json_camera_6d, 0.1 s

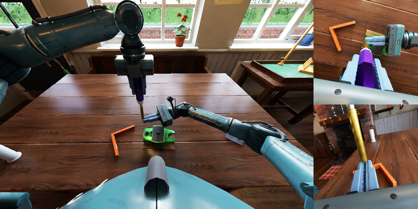R -56 74 506, -96 23 -17, -28 -66 70, 3. L -66 -51 389, 0 74 68, 100 -1 1, 28. Base. Head 0 43. Camera 530, 0 -73 -68
{"right": {"position": [-0.056, 0.074, 0.506], "rotation": [-0.048, -0.719, -0.693, -0.278, -0.657, 0.701], "gripper": 0.003}, "left": {"position": [-0.066, -0.051, 0.389], "rotation": [-0.017, -0.677, 0.736, 1.000, -0.013, 0.011], "gripper": 0.028}, "base": [0.000, 0.000, 0.000], "head": [-0.001, 0.752]}

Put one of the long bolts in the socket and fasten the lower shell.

{"right": {"position": [-0.056, 0.075, 0.507], "rotation": [-0.050, -0.720, -0.693, -0.269, -0.658, 0.703], "gripper": 0.018}, "left": {"position": [-0.066, -0.051, 0.389], "rotation": [-0.016, -0.677, 0.736, 1.000, -0.016, 0.007], "gripper": 0.001}, "base": [0.000, 0.000, 0.000], "head": [-0.001, 0.751]}
